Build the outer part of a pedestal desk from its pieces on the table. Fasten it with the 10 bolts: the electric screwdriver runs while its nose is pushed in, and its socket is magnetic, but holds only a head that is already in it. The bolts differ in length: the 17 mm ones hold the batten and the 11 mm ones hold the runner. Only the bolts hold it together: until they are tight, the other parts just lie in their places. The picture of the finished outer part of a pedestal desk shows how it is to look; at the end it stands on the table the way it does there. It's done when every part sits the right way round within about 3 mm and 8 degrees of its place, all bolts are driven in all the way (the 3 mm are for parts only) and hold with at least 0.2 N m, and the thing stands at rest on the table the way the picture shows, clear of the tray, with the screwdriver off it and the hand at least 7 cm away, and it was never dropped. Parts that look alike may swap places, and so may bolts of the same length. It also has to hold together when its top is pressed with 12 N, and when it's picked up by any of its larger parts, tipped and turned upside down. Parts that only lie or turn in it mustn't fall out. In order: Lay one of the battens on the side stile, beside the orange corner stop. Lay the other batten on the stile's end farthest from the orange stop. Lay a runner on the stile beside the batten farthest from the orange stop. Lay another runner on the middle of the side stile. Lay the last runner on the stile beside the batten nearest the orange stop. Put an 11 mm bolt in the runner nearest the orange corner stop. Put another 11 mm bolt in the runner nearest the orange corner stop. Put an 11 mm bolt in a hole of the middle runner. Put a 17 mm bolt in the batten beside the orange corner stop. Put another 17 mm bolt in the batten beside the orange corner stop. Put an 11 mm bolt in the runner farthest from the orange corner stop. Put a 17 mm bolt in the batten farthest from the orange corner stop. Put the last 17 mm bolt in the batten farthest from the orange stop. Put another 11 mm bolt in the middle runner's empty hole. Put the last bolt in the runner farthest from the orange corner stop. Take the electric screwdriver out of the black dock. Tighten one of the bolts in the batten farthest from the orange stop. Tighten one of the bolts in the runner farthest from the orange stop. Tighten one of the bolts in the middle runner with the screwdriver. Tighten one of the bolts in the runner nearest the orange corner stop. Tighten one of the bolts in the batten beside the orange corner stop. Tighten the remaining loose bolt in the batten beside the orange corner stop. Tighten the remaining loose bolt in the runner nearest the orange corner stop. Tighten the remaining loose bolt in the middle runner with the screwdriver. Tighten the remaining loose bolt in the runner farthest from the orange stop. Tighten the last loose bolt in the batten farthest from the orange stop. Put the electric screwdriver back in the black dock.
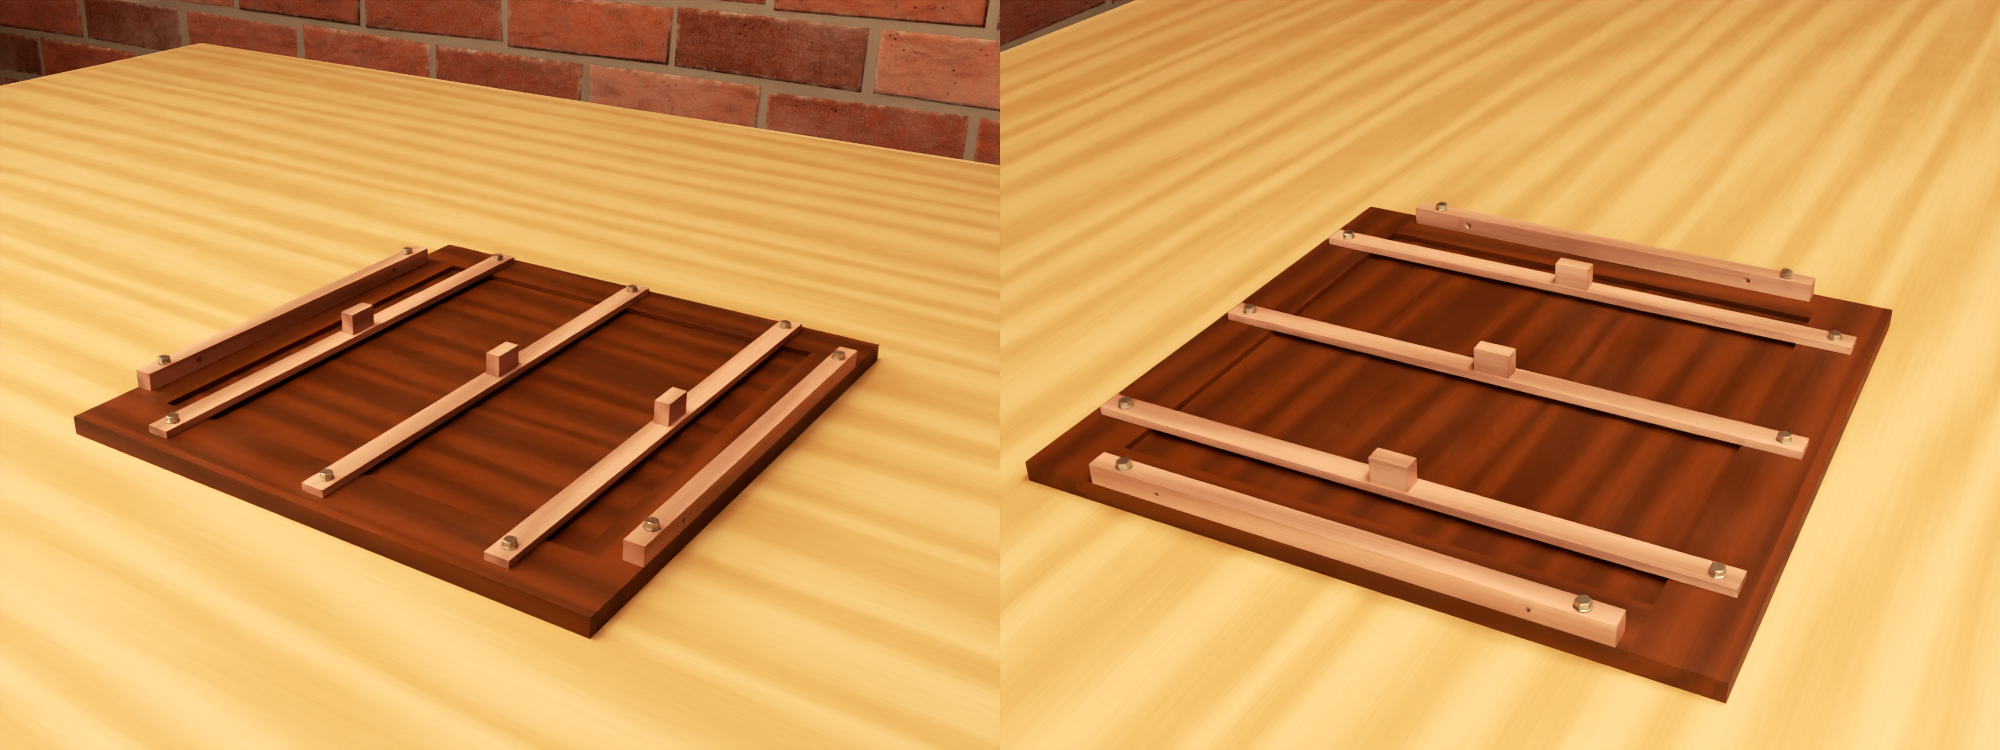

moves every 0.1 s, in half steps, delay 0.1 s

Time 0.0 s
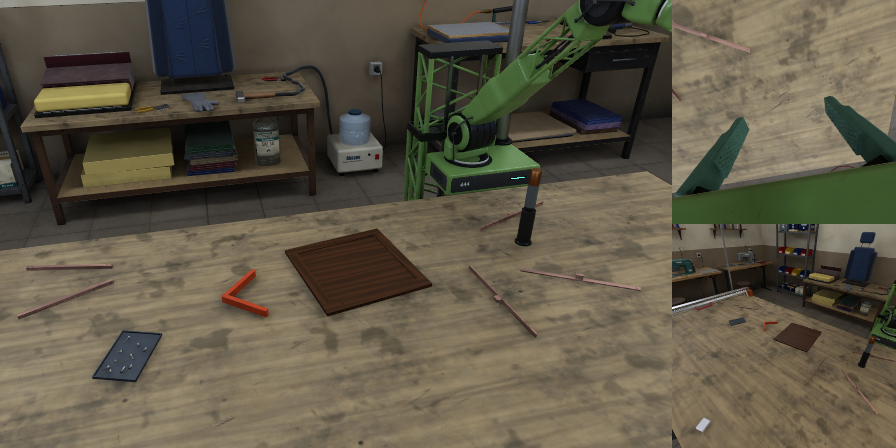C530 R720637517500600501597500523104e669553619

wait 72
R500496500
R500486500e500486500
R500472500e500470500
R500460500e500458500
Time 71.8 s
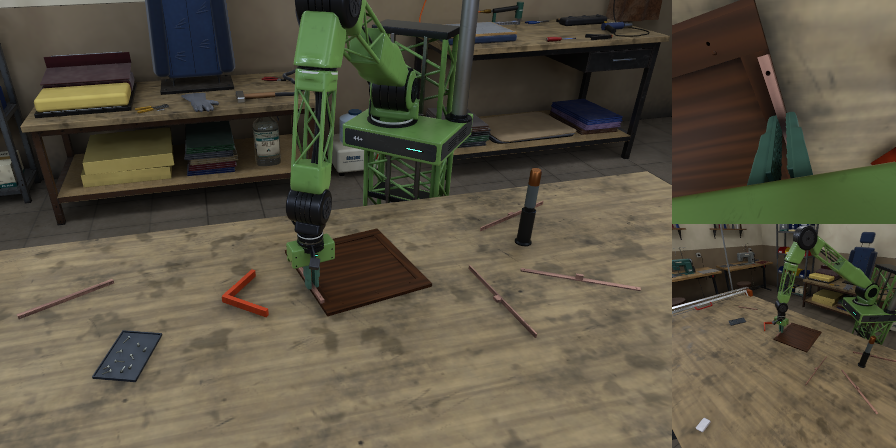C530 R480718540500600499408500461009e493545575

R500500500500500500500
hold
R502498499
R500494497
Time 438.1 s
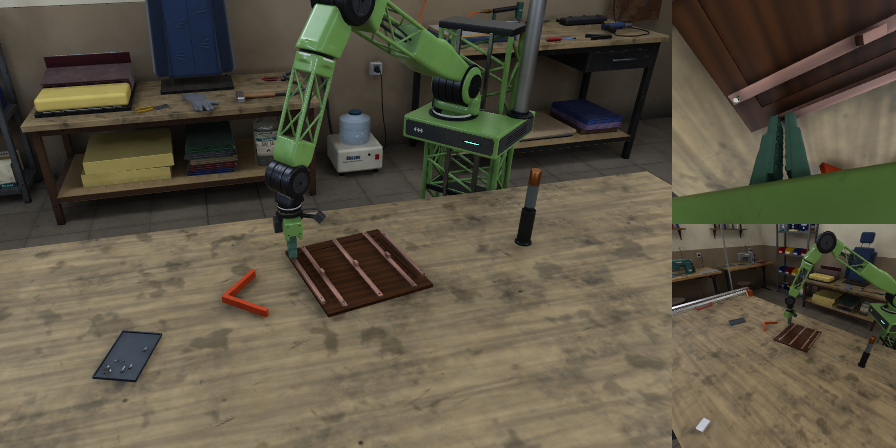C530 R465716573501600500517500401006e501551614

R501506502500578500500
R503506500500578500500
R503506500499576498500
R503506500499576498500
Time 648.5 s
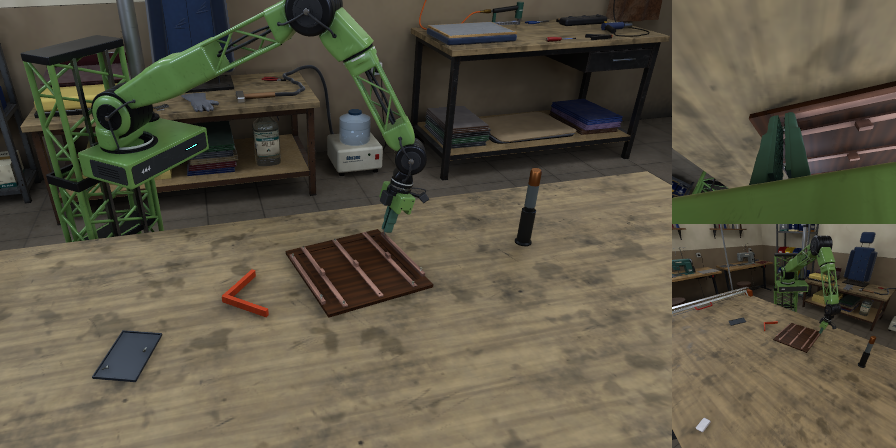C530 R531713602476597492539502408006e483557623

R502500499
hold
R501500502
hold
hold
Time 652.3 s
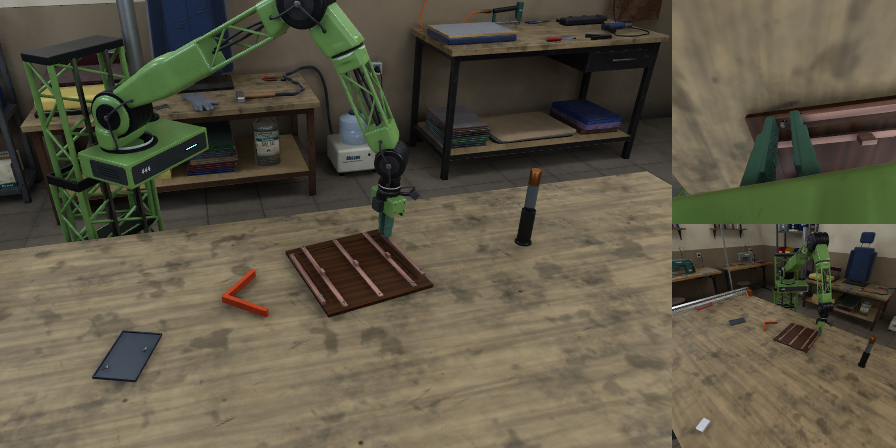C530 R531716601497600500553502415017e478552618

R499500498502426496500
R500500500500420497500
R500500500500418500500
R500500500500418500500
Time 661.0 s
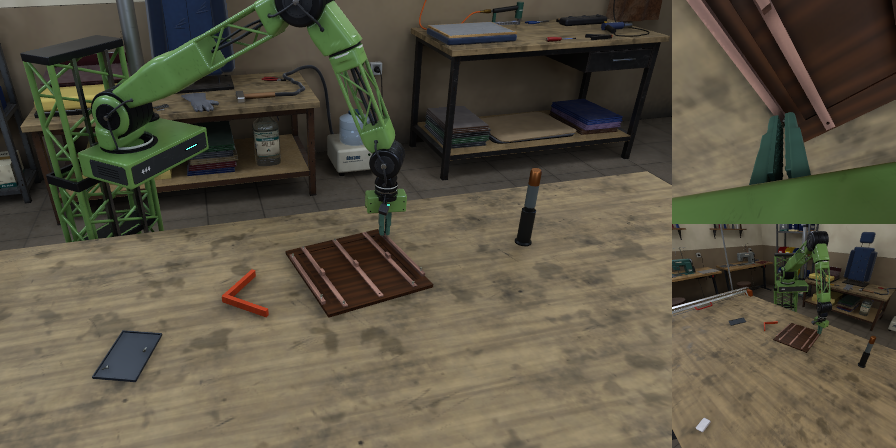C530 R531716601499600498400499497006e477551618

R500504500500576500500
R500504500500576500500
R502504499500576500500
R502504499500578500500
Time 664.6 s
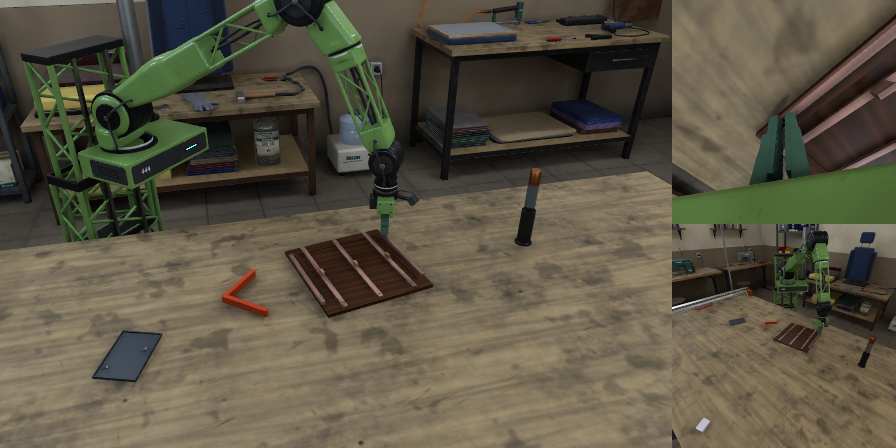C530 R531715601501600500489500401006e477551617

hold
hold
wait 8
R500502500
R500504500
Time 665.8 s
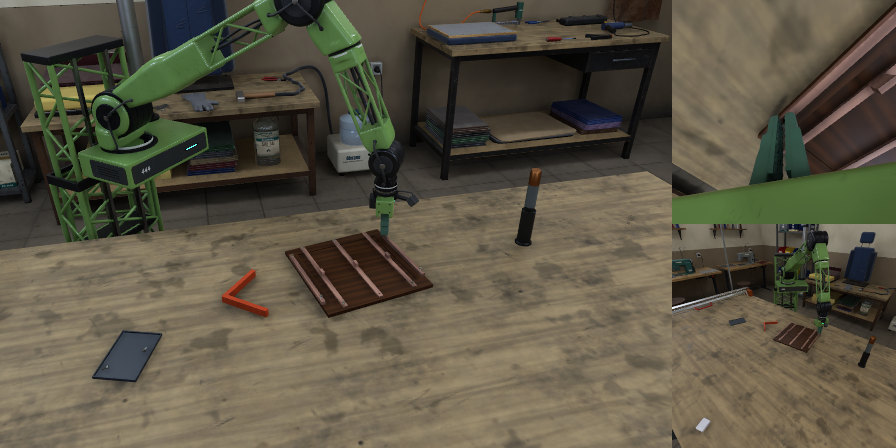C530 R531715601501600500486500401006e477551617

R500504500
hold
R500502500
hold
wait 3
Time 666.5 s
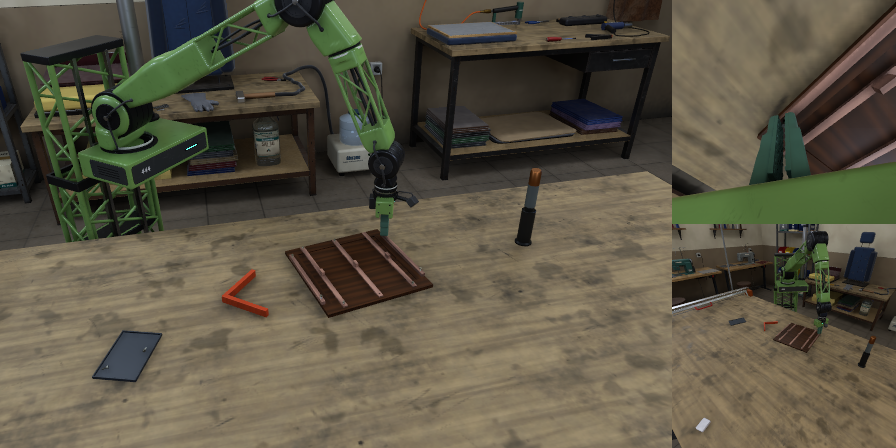C530 R531716601501600500486500401006e477551617

hold
hold
hold
hold
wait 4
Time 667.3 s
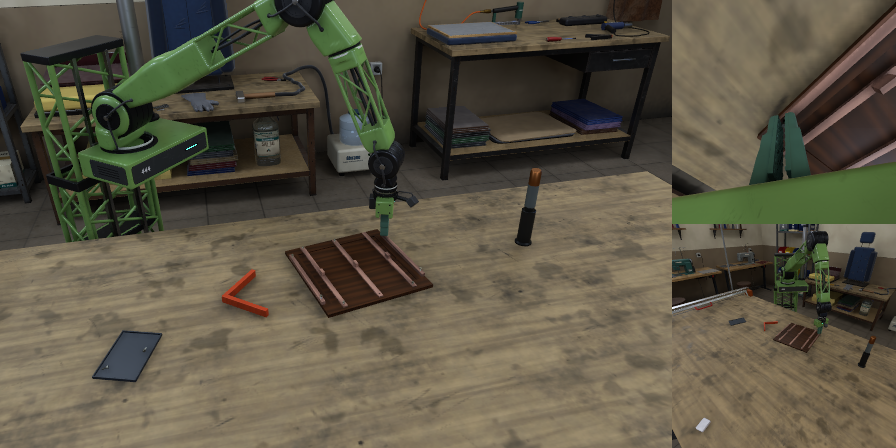C530 R531716601501600500486500401006e477551617

hold
hold
hold
hold
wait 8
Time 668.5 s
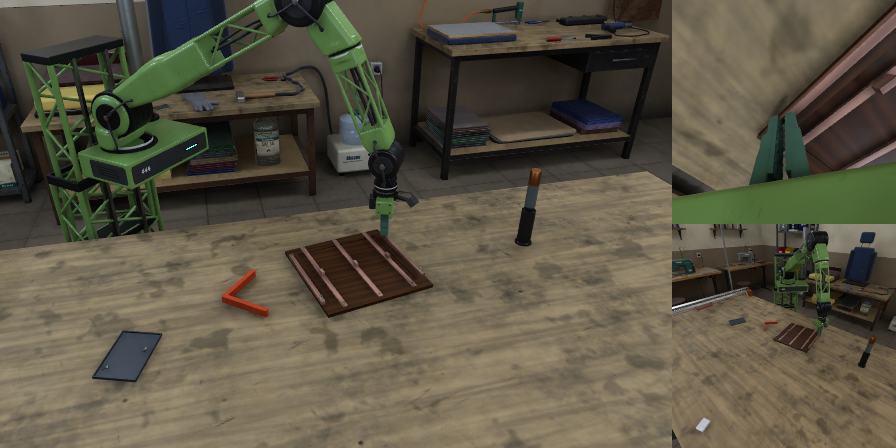C530 R531716601501600500486500401006e477551617

hold
hold
hold
hold
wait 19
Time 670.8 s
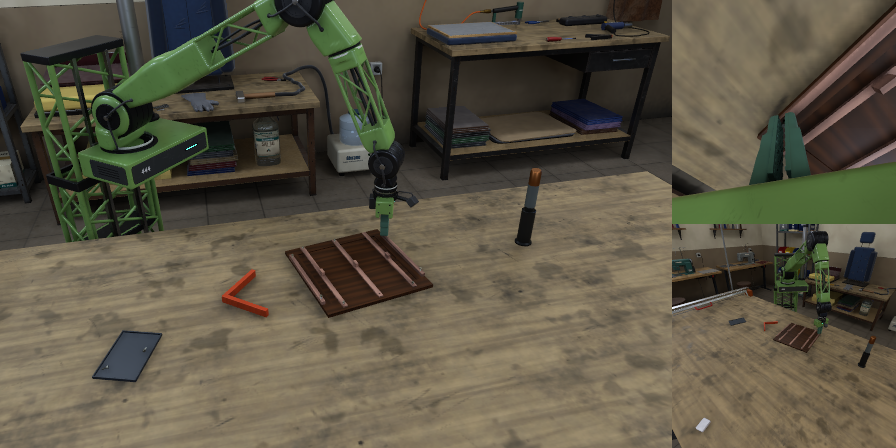C530 R531716601501600500486500401006e477551617

hold
hold
hold
hold
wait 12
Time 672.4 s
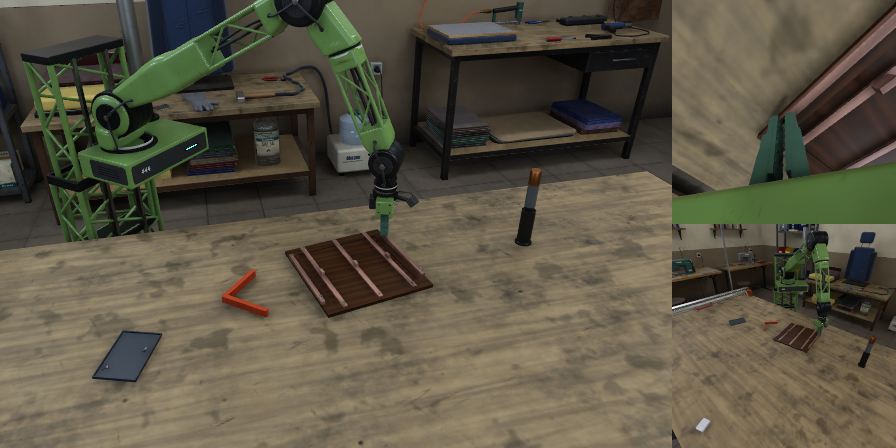C530 R531716601501600500486500401006e477551617

hold
hold
hold
hold
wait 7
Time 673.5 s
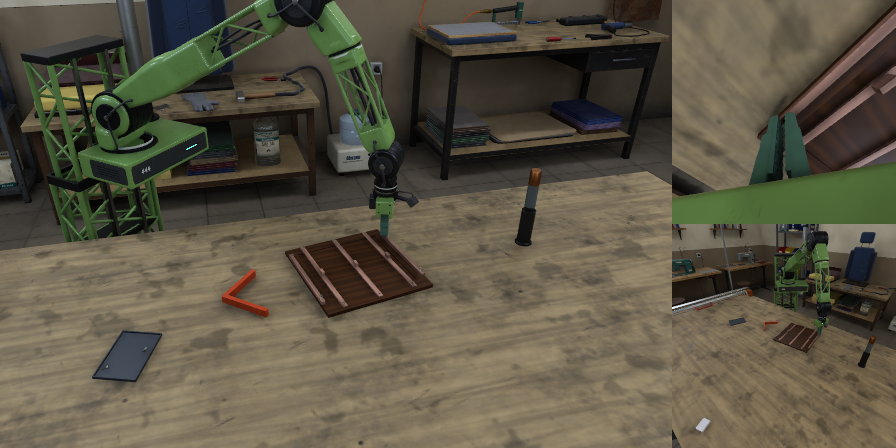C530 R531716601501600500486500401006e477551617

hold
R500502500500494500500
R500502500500482500500
R500502500500464500500
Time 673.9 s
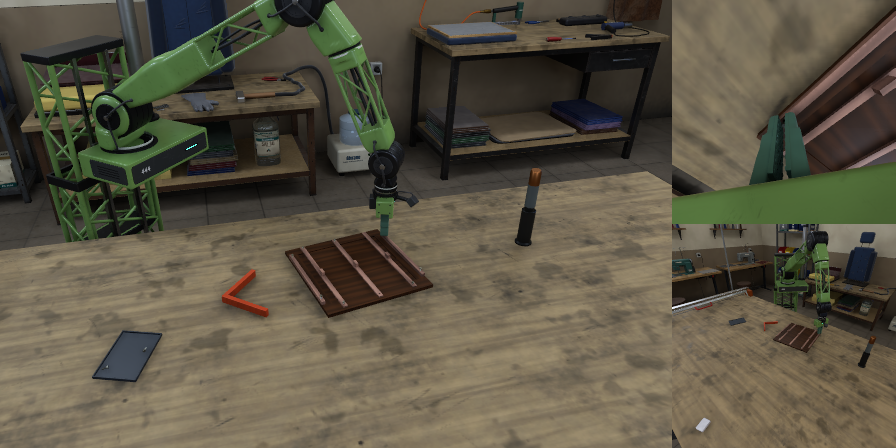C530 R531716601501600500489500401006e477551617

R499500498500444500500
R499500498500428500500
R499500498500420500500
R499500498500418500500
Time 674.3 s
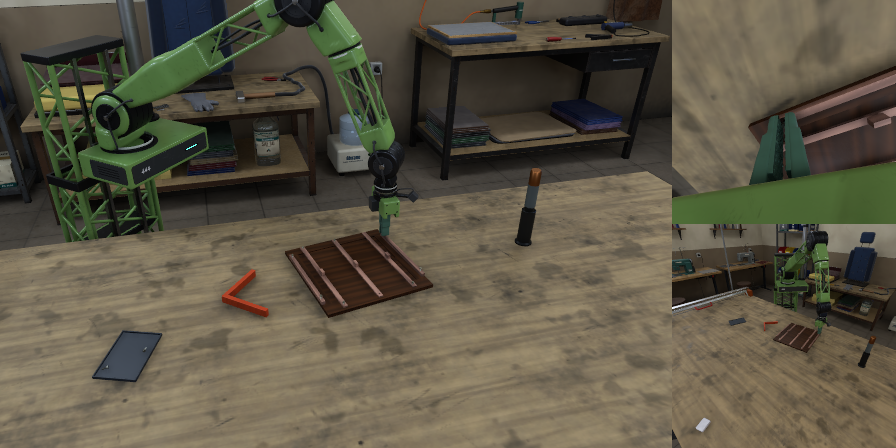C530 R531716601501600501532500405006e477551617

R499500498497418500500
R499500498497420500500
R499500498498420501500
R499500498500420500500
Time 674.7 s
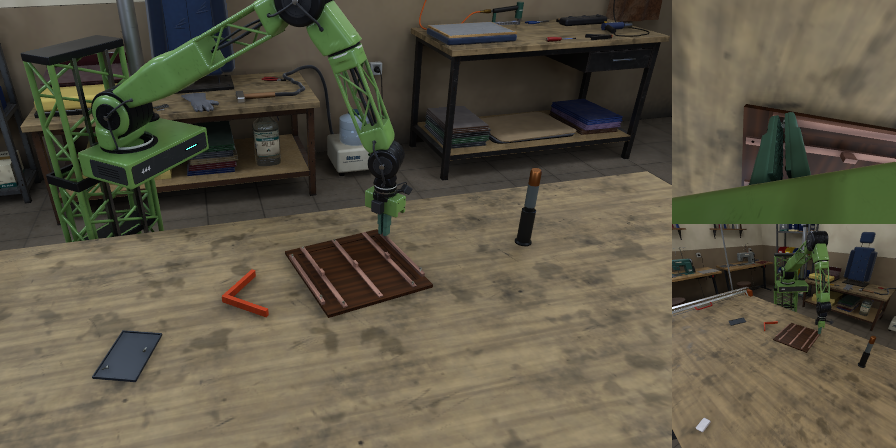C530 R530716601501600501580500440006e477551617

R499500498500418500500
R499500498498416501500
R500500500498416501500
R500500500500416500500
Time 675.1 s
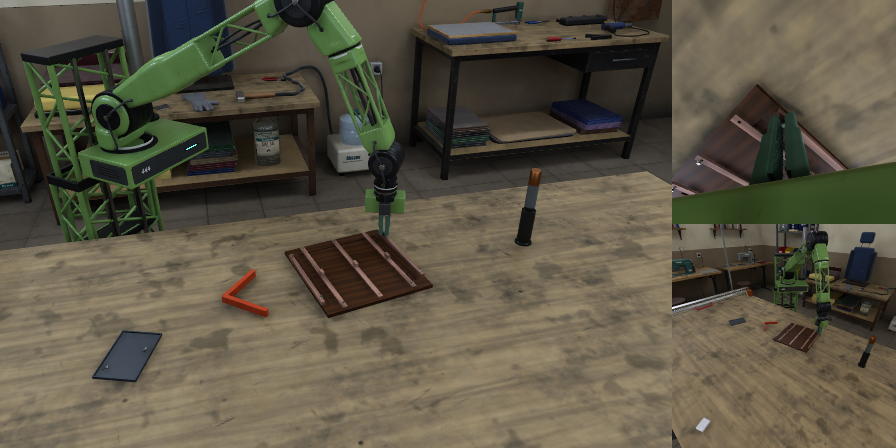C530 R530716601500600501600500497006e477551617

R500500500500416500500
R500500500500416500500
R500500500500416500500
R500502500500416500500
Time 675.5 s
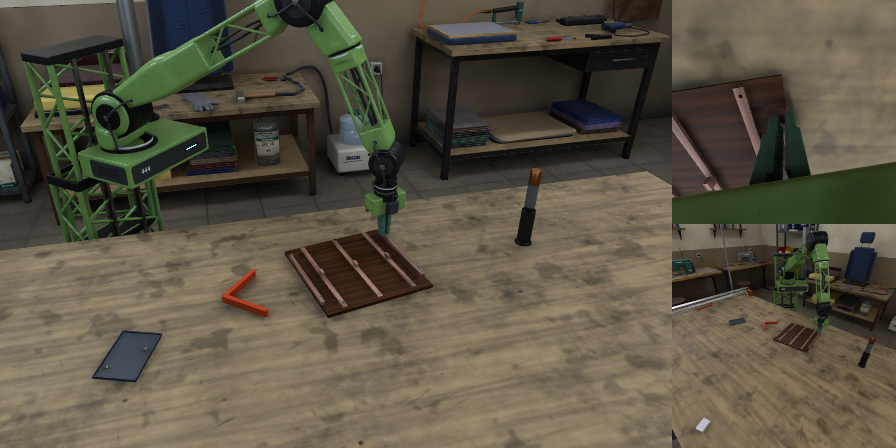C530 R530716601499600501583500556006e477551617

R500502500500416500500
R500500500500416500500
R500500500500416500500
R500500500500416500500
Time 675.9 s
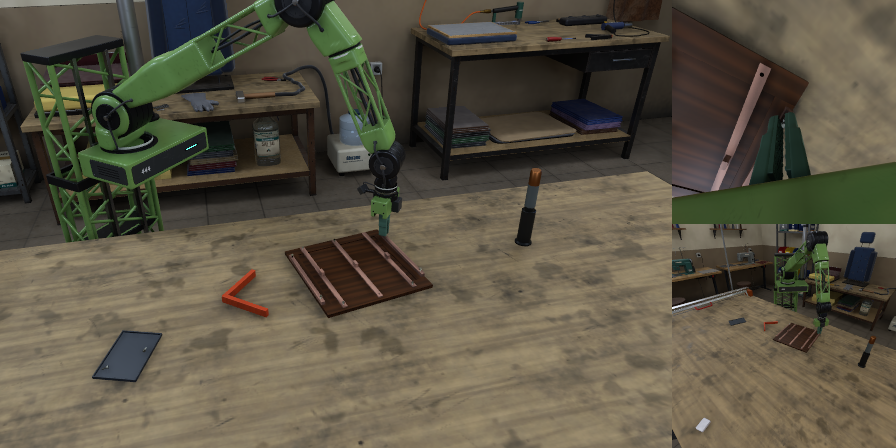C530 R530716601499600501534499594006e477551617

R500500500500416500500
R500502500500416500500
R500502500500416500500
R501502502500414500500
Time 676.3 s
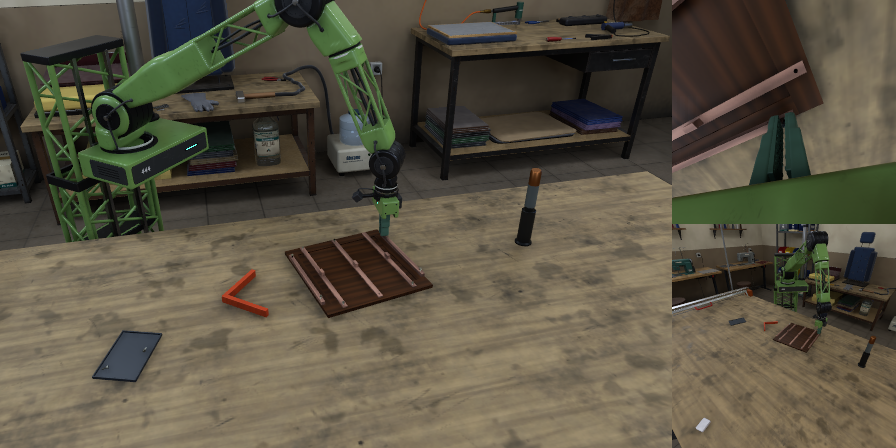C530 R531716601498600500473499596006e477551617

R501502502500414500500
R501502502500416500500
R500502500500416500500
R498502501500416500500
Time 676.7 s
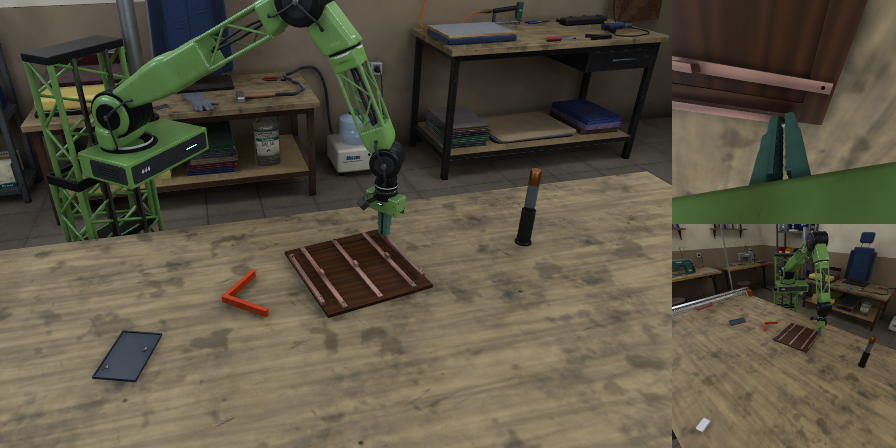C530 R531716601499600499421499561006e477551617

R500502503500416500500
R500502503500416500500
R500502503500416500500
R498502501500416500500
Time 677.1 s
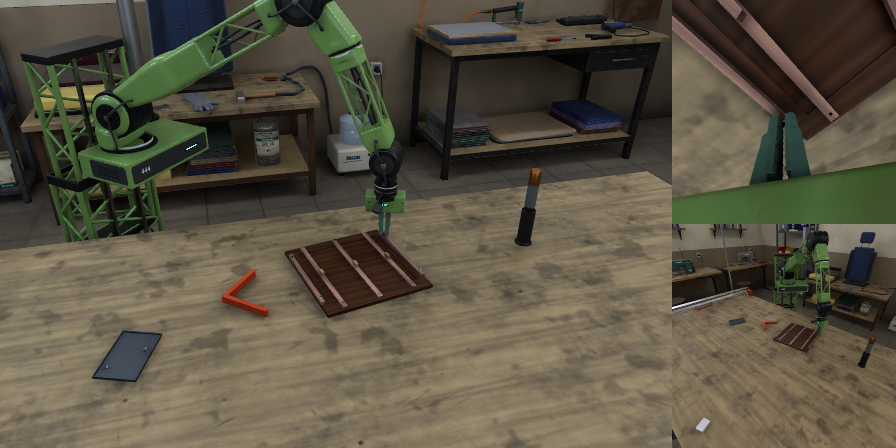C530 R531716601500600498400500503006e477551618

R498502501501416502500
R500502500501418502500
R500502500500420500500
R500502500500422500500
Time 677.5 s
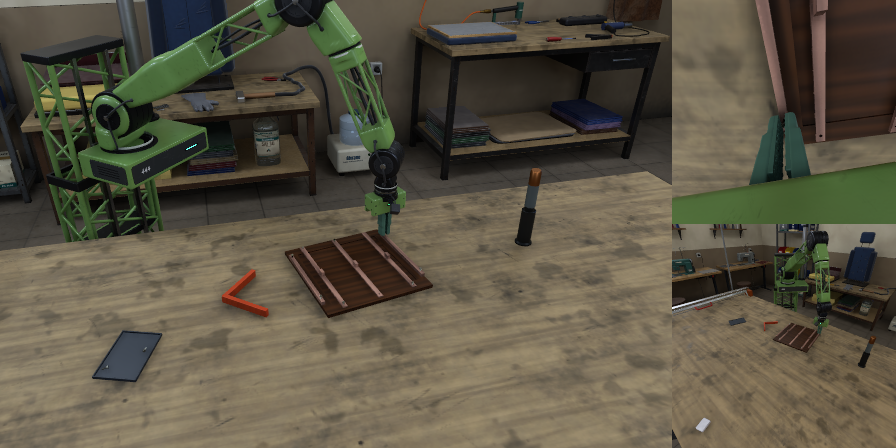C530 R531716601500600499416500445006e477551618

R498502501500430500500
R500502500500450500500
R500502500500470500500
R500504500
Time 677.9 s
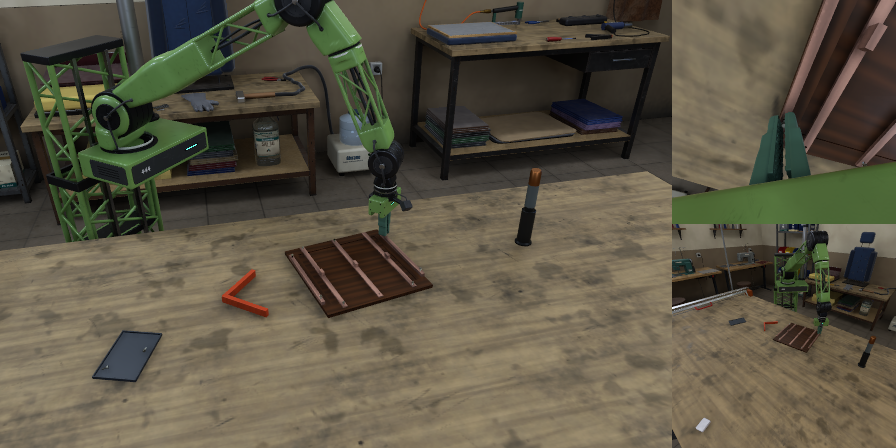C530 R531716601501600499448500414006e477551618

hold
hold
hold
R501504502
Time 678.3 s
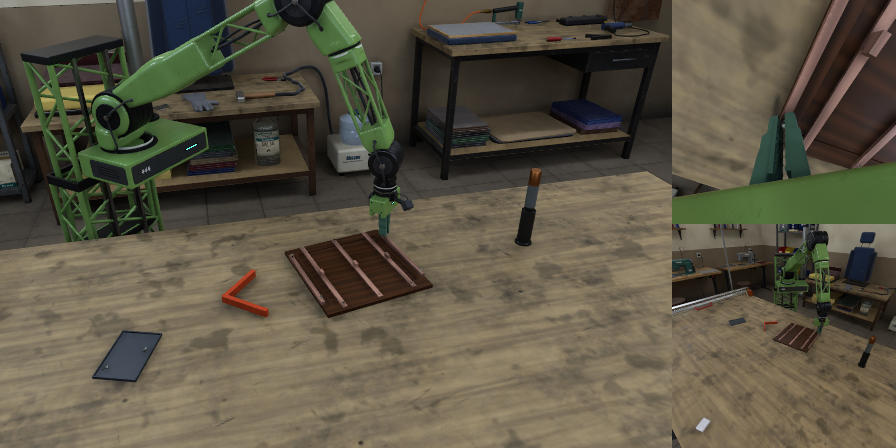C530 R531716601501600499451500413006e477551618

R500504503
R498504501
R497504500
hold
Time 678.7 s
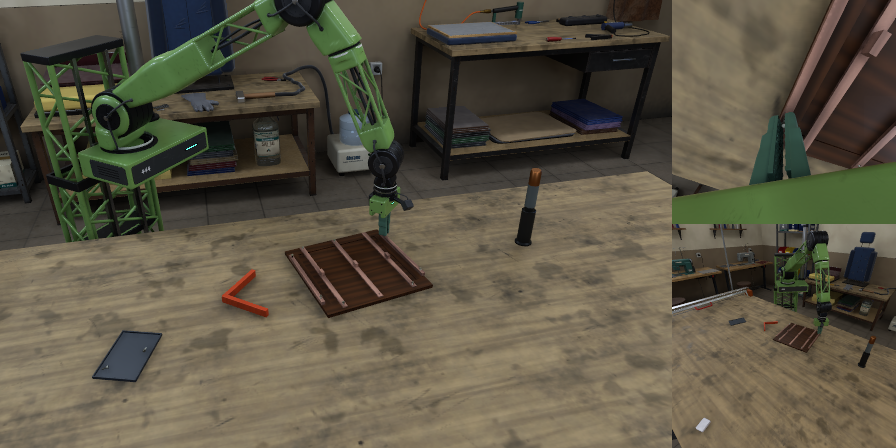C530 R531716601501600499451500413006e477551618

R499504498
hold
hold
R503506500
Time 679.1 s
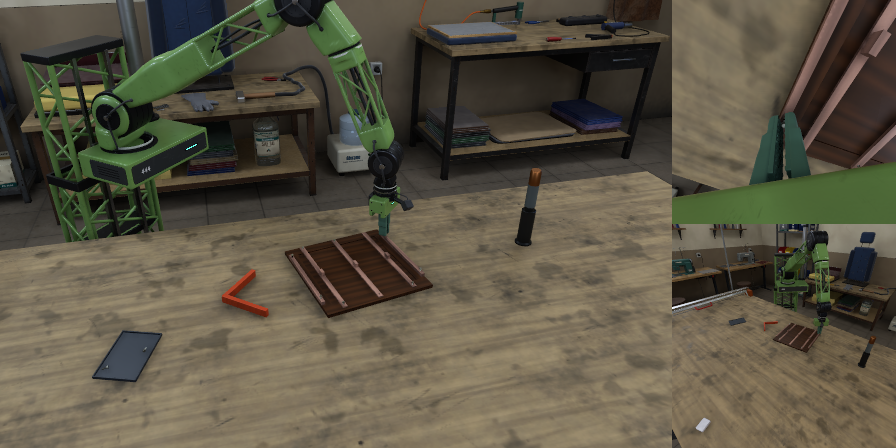C530 R530716601501600499451500413006e477551617

hold
R501504502
R498504501
hold
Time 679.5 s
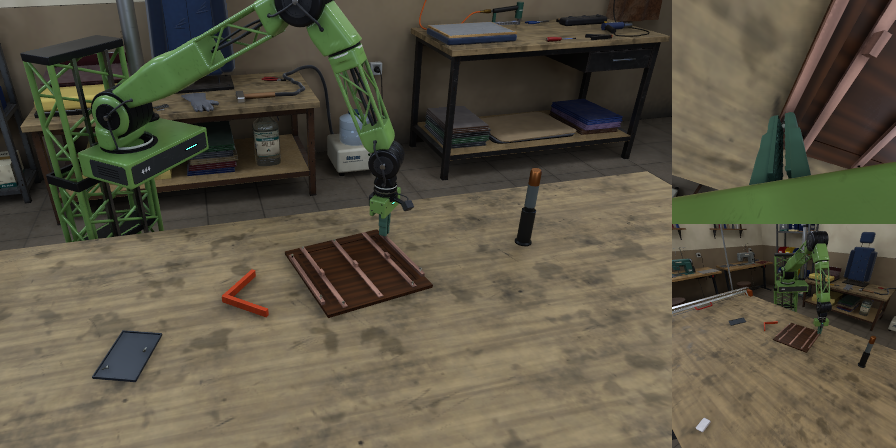C530 R531716601501600499451500413006e477551618

hold
hold
hold
hold
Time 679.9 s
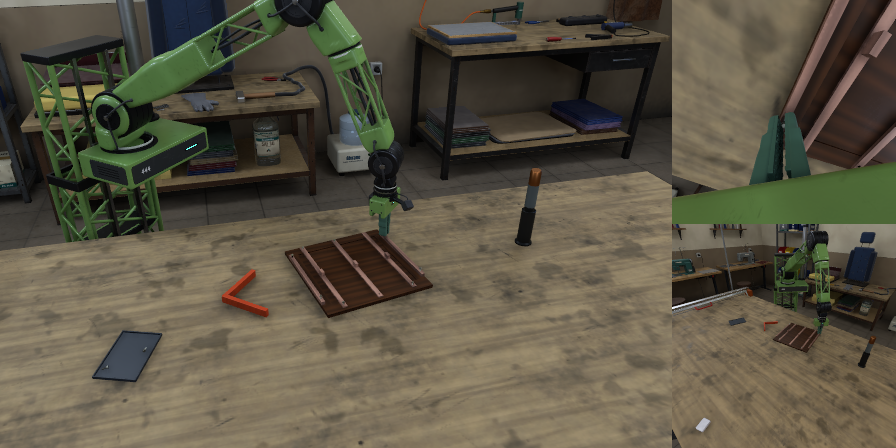C530 R531716601501600499451500413006e477551618

hold
hold
hold
hold
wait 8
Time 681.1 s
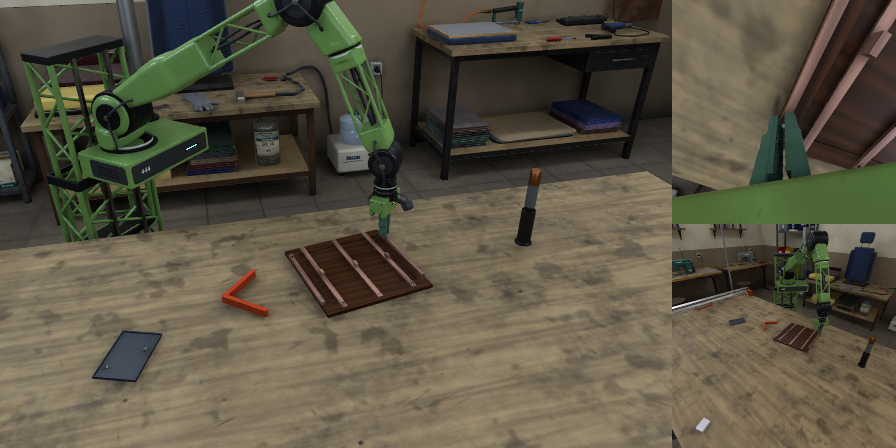C530 R531716601501600499451500413006e477551618

hold
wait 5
R498504501500510500500
R500504500500524500500
R499506498501542502500
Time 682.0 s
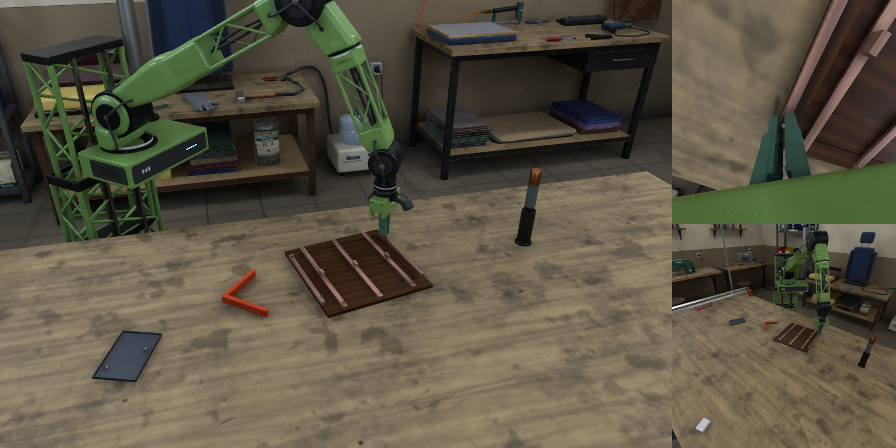C530 R531716601501600499449500414006e477551618

R499506498501556502500
R499506498500568500500
R499506498500574500500
R499506498500578500500
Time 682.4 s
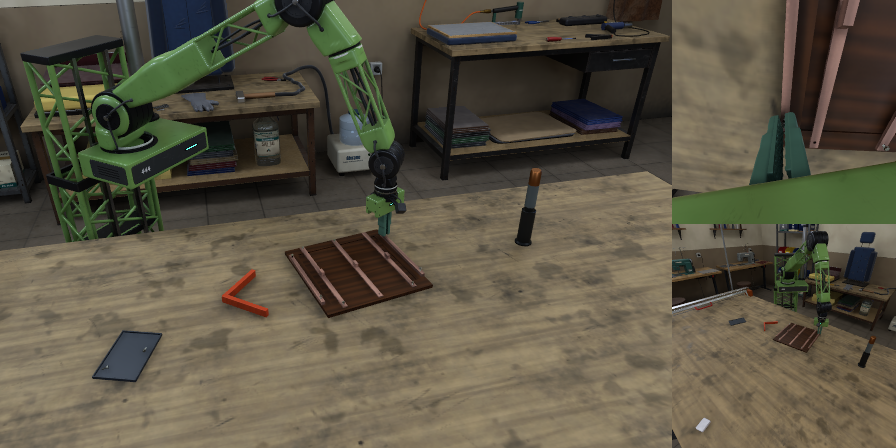C530 R531716601501600499421500439006e477551618

R499506498500578500500
R499506498500576500500
R497506500500576500500
R497506500500578500500
